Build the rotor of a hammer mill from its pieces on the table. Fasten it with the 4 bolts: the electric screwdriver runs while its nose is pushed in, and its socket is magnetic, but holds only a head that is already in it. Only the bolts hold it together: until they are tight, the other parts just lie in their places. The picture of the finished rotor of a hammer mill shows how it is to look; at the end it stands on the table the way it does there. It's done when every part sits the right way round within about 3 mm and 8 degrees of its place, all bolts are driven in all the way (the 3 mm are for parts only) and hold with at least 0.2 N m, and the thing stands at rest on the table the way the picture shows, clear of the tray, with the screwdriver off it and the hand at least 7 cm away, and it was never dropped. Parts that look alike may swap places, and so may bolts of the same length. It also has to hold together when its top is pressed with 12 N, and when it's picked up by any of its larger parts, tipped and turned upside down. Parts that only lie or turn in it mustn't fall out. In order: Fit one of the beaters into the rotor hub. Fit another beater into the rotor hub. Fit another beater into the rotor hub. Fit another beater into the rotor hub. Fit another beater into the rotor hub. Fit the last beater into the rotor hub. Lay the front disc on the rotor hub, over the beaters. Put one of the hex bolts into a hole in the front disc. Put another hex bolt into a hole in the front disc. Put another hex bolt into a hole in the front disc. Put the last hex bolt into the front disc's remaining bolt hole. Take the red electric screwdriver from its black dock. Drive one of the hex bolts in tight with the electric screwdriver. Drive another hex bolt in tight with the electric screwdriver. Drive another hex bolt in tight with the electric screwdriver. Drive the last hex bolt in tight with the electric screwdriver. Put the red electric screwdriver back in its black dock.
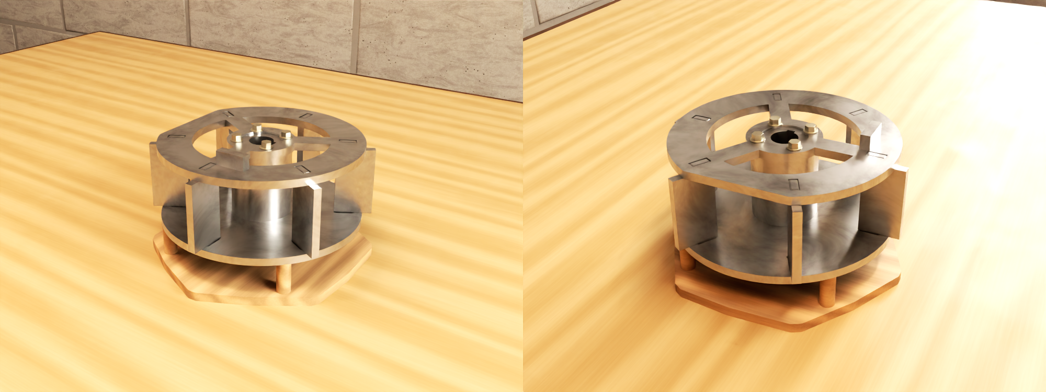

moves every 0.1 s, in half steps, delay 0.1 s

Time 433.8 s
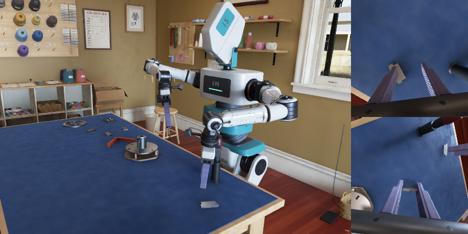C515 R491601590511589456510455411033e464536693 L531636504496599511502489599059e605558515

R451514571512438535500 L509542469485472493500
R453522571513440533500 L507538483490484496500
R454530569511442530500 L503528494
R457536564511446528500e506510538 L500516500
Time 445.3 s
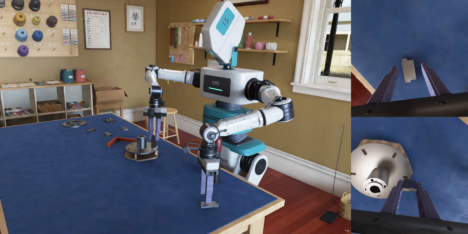C515 R474630615499596474583486446033e463547706 L533646498500600500483500598059e603559515

R500512502
R500508502
R499504504
R499502506
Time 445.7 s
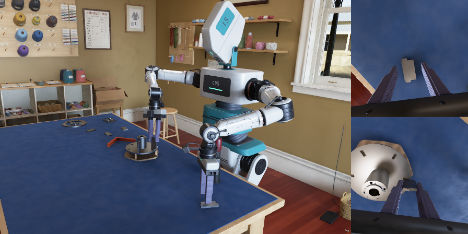C515 R473632616500597474583485445033e463548706 L533646498500600500483500598059e603559515

R499502506
R499502506504500501500
R498502502512498500500
R498502498520498499500
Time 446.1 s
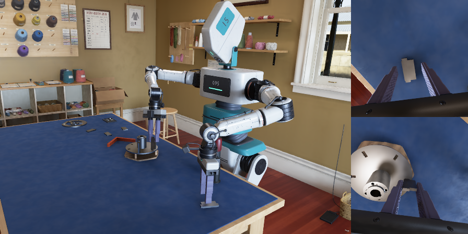C515 R473632616500597477583487446033e463548704 L533646498500600500483500598059e603559515

R499502496524498500500
R499504494524500500500
R499504494524500500500
R501504494522500502500
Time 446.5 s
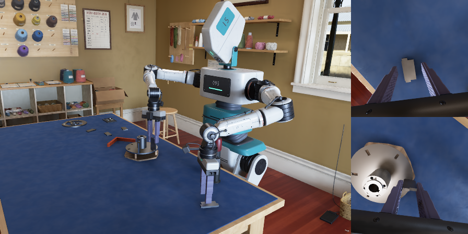C515 R473632614500600494583496445033e462546690 L533646498500600500483500598059e603559515

R501504496514500500500
R498506498
hold
R500504498
